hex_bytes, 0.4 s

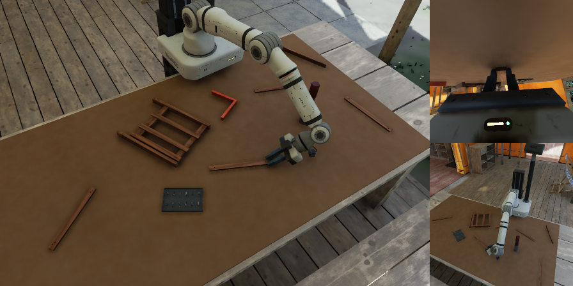R 225 1073 766, -76 64 -11, 14 0 -99, 21. Base. Camera 1849, 0 78 62, 100 -1 0

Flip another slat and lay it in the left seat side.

75D805771800800800DE2800800800
